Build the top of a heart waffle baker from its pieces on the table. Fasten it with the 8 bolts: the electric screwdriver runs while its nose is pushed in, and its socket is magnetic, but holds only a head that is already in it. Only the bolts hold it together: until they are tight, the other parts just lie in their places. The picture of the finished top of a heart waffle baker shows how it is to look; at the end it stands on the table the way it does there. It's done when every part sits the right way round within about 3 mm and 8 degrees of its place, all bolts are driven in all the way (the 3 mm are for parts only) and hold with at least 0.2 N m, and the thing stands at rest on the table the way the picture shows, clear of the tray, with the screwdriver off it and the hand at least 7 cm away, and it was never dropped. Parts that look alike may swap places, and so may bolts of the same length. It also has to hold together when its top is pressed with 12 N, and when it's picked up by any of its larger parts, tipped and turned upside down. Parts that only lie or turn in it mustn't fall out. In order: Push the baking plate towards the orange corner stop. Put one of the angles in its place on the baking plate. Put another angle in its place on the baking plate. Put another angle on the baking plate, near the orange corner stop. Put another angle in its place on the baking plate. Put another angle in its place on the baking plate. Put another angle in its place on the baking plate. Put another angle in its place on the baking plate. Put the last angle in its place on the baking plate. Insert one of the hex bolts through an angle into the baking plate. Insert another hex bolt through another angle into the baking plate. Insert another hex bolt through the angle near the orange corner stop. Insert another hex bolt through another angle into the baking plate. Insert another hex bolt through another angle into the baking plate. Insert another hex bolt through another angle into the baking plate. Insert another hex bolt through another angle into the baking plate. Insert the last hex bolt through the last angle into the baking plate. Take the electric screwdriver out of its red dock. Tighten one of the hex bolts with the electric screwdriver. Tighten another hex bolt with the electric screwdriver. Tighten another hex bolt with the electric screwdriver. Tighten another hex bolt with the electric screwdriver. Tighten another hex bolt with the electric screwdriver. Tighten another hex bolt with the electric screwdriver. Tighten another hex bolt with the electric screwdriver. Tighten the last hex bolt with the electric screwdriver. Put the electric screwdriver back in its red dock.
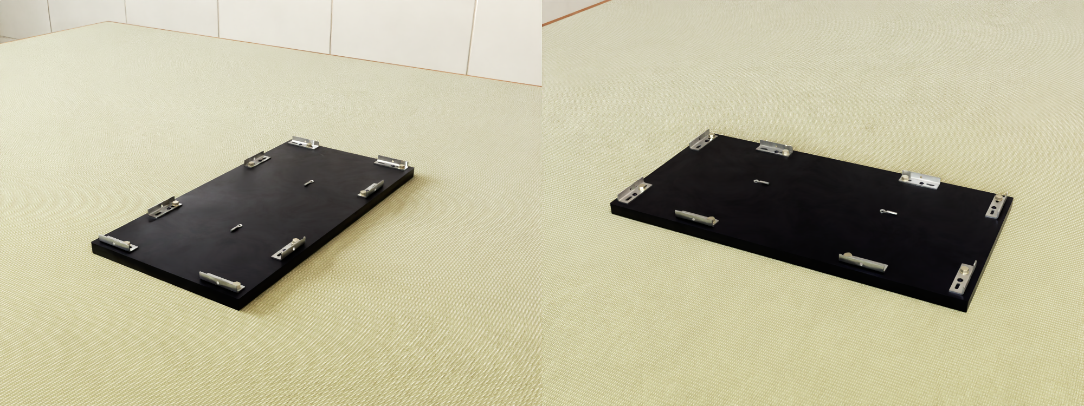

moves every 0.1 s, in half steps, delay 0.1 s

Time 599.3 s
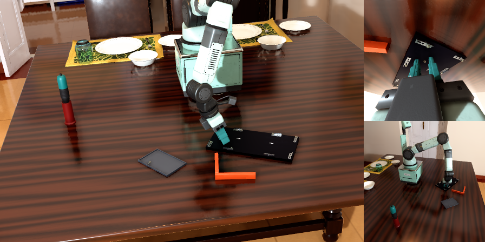C530 R524733621546588514471500596024e522609640

R506494500518500438500e405570468
R504496501518500440500
R504496501518500440500
R502496501517500442500
R502498501516500450500
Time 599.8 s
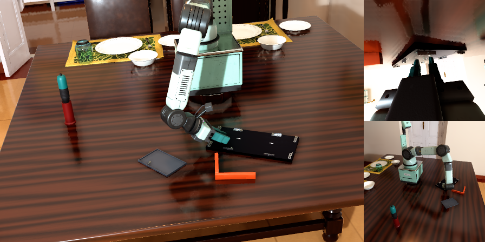C530 R525732621583549525471500596024e498630634

R502500501511502461500
R502502501508502475500
R500502500503500488500
R500502500
hold
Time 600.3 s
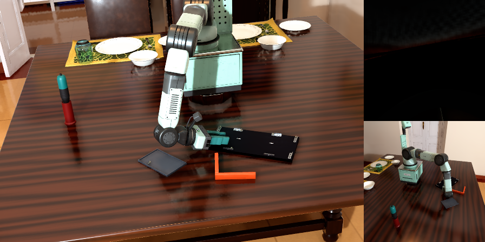C530 R525732621591530528471500596024e491641634

hold
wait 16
R500500500500500500476
hold
hold
hold
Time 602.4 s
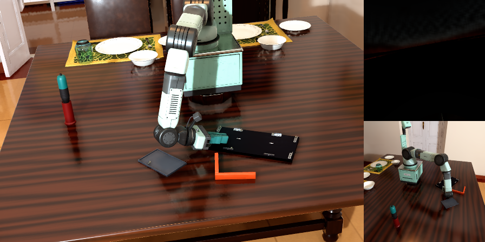C530 R525732621591530528471500596007e491641634

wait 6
R502498501
R502490501
R502476501500500504500
R500462500497500514500
R502462501490500530500e546408503
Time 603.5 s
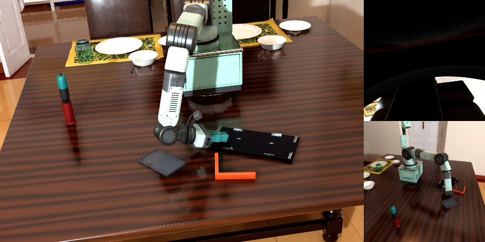C530 R526729621591532527471500596006e493634635

R506474500486498550500
R516490498479494567500
R523500492475488578500
R535504482469478582500
R548506467464464583500e684438563
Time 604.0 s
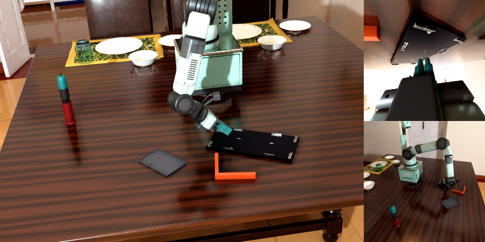C530 R529724620559578521466500594006e522605642

R559508455460452577500
R570508444457442564500
R572506439462438547500
R573506437471436529500
R562504443483442515500
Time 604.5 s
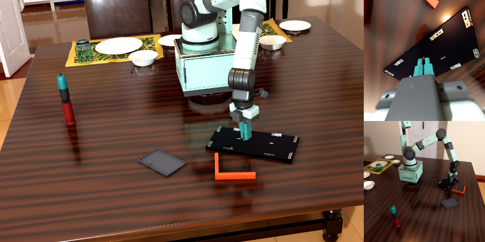C530 R546726607501600501425500567006e559605658

R550500451493452506500
R537500463497464501500
R522500477500478500500
R511502489500490500500
R506504496
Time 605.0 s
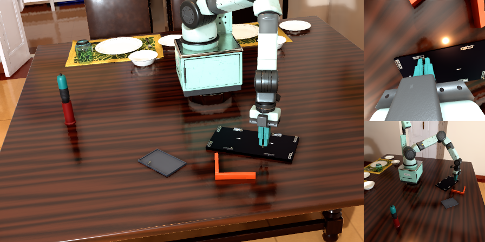C530 R556726597498600495408500538006e562609657

R502506501
hold
R500500500
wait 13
R501502503
R503504508
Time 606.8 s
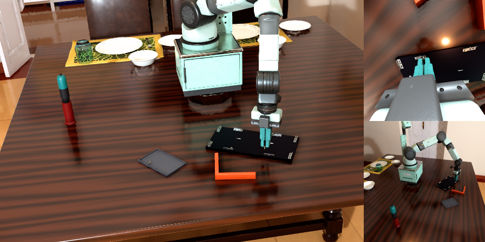C530 R557727597498600495407500538006e562610657

R506510513
R507516514
R504522510
R502526505e506518496
R499522502
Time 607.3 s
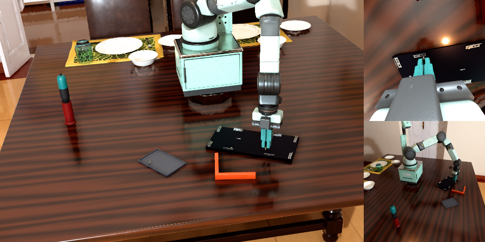C530 R558731600498600495407500538006e563612657

R500514500
R501510498
hold
R500504500
hold
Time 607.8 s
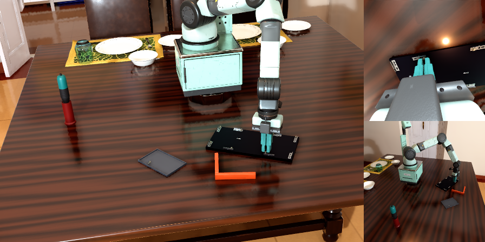C530 R558734600498600495407500538006e563614656

R498502499
hold
R500502500
hold
hold
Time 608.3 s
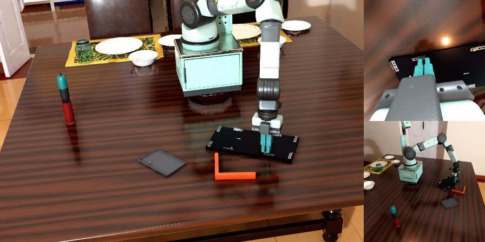C530 R558734600498600495407500538006e563614656

hold
hold
hold
hold
hold
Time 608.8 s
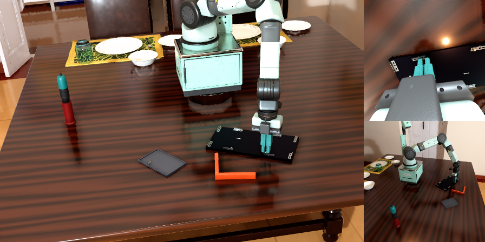C530 R558734600498600495407500538006e563614656

hold
hold
hold
hold
hold
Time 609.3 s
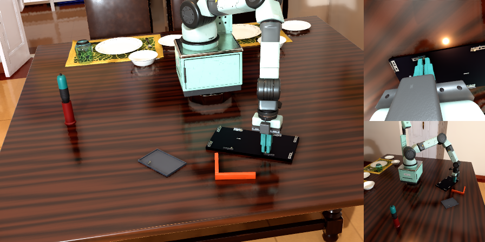C530 R558734600498600495407500538006e563614656

R500502500
hold
R499504502
R499504502
R497504501
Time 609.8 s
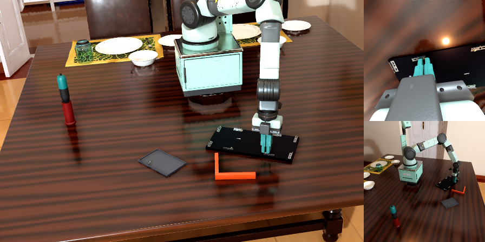C530 R558735600498600495407500538006e563614656

R497502501
hold
R496504499
hold
R499504497
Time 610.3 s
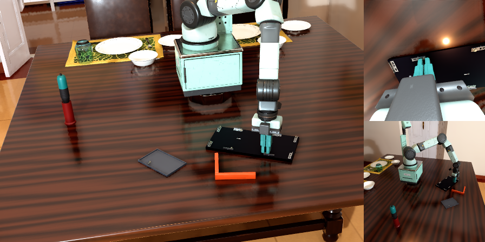C530 R558735600498600495407500537006e563614656

hold
R501504498500500500500
R502504501
hold
R501504503
hold
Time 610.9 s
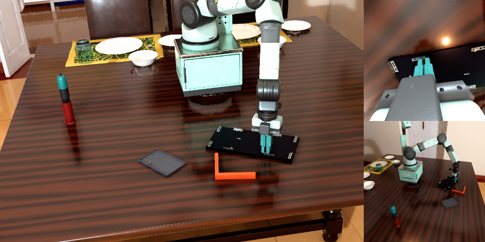C530 R558735600498600495407500538006e563614656

R499502504
hold
R497502503
hold
hold
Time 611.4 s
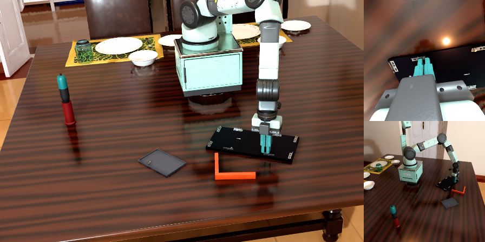C530 R558735600499600495407501537006e563614656

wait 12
R499502502
R499500502502500501514
R499500502502500501505
hold
hold
R500500500500500500503
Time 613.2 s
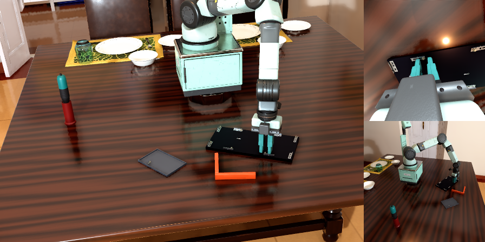C530 R558735600498600495407500537011e563614656

hold
R500498500
hold
hold
hold
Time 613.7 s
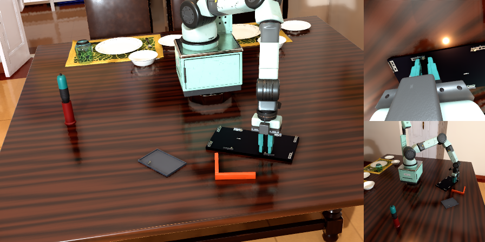C530 R558735600498600495407500537020e563614656

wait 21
R499494497
R496484499500498500492
R487464499500492500500
R475448498500484500500
R453450498500466500500
R433466501502450501500
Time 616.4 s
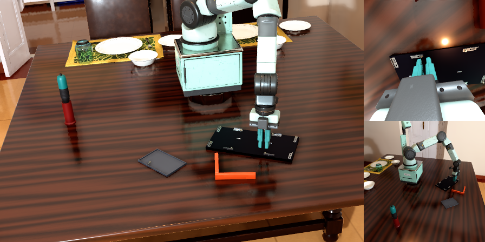C530 R554727600499600495404500529012e557605656

R413482502502436501500e424464476
R399490500503424499500
R394498500503420499500
R393502498502420501500
R397504499502420501500
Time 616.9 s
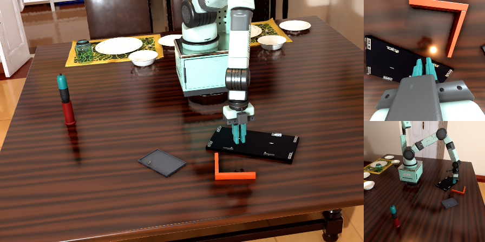C530 R529723600502600497406500465012e533598648

R394502500502420501500
R390500501500418500500
R394498500499420502500
R393498502501420503500e412502499
R391500503501418503500
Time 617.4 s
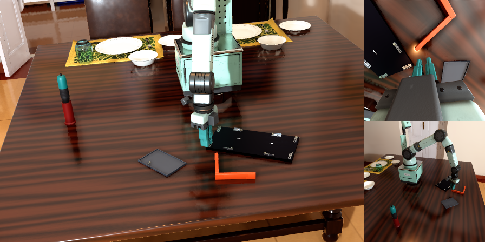C530 R501723600502600499453500412012e506597645

R391502503501418503500
R394502500499420502500
R392510500499422502500
R395522499499424502500
R412534499500432500500
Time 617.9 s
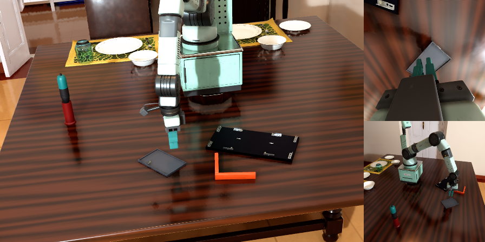C530 R472725600501600500525500403012e481602648

R432538498500446500500
R453538498499464502500
R477532499499482502500
R492520499500492500500
R498510499
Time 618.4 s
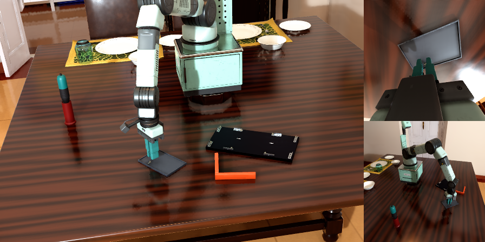C530 R459734600500600500558500419012e471611648

hold
hold
hold
R500500500
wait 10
R496500499
R495502496e503502497
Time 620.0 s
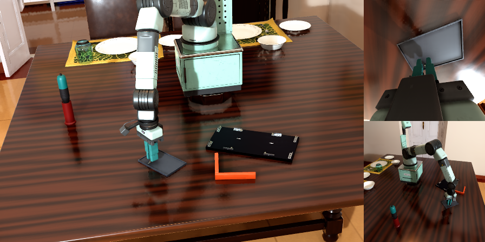C530 R458735600500600500559500419012e470611648

R493506495
R495510496
R496512500
R499510502
R500508500
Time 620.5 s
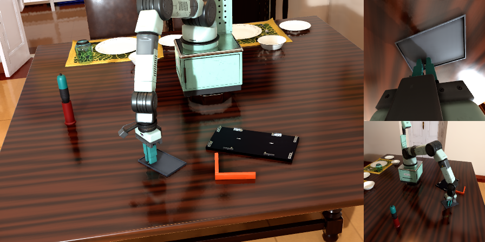C530 R457737599500600500558500419012e470613647

hold
hold
R500500500499500502488
hold
hold
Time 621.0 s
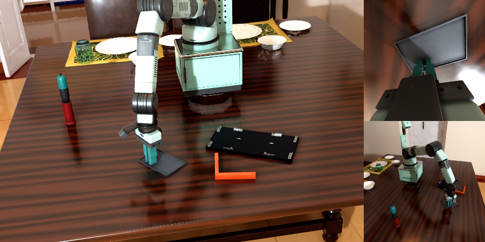C530 R457738599499600500558500419007e471614646

hold
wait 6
R500498500
R500492500
R504480500
R516456504
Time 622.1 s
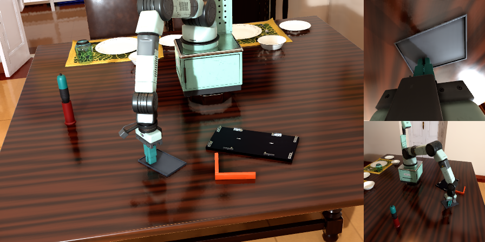C530 R457736599499600500558500419006e471612647

R533438509
R554440515
R574458519501498498500
R594476523
R608490526
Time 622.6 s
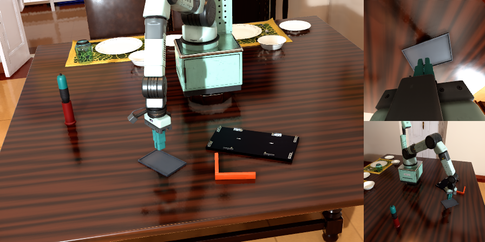C530 R471724603500600500559500419006e481598650

R610498527
R607500528e578478493
R605500529
R606500530
R608500531
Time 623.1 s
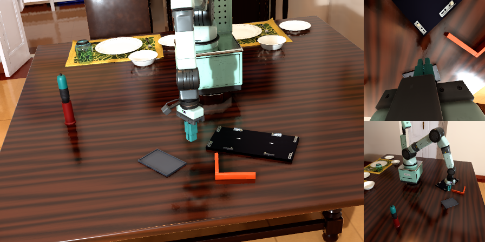C530 R499723610500600500559500419006e501592649

R608500531
R603504529
R607506528
R608512526
R607518528500498500500
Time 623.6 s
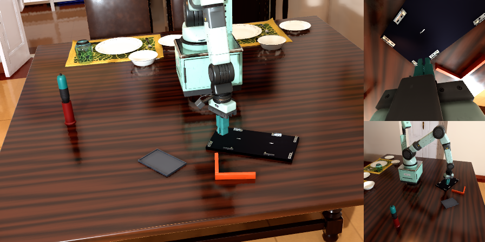C530 R528724618500600500559500419006e522591650

R604526527
R594532523
R579534519
R559532513
R534526507
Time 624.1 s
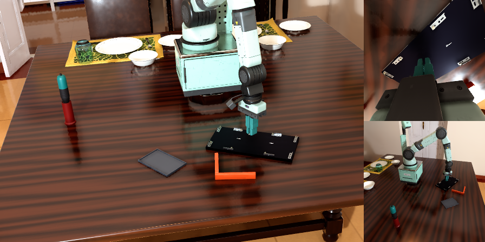C530 R552731624500600500560500420006e540597651

R519522506
R506514500
R500506500500500500518
R498502499
R500500500
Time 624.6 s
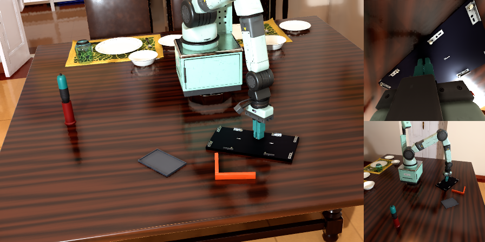C530 R555735625500600500560500420006e542600650

hold
hold
hold
hold
hold
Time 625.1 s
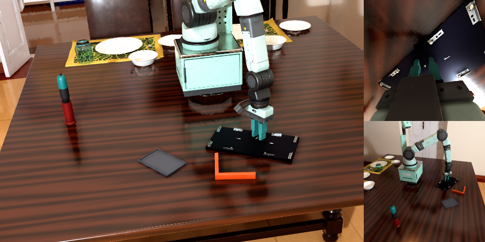C530 R556735625500600500560500420024e542600650

R500500500499500502500
R497498501495500507500
R496496500490500515500
R496496499481500527500
R497496497472500536500
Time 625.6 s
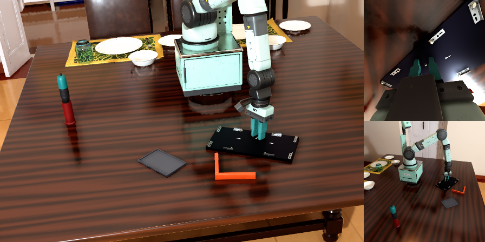C530 R555735625492600494560500420024e555600657

R494494498468500543500
R495492496463500548500
R495492496462500551500
R495492496462500551500
R497492497462500551500
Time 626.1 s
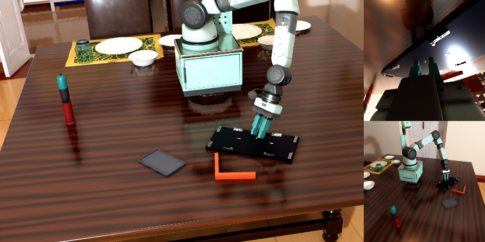C530 R553733624454582466560500420024e593621693

R498492495462498551500
R499494497463498550500
R499496497464500546500
R499500497472500538500
R498502499480500529500
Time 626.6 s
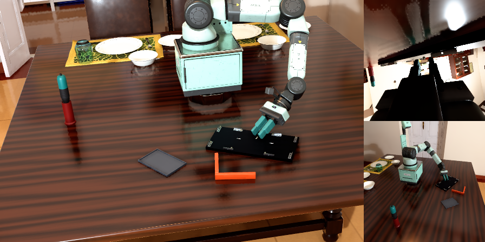C530 R553732623427541445560499420024e600656718

R498502499490500515500
R498502499495500507500
hold
R500502500
hold
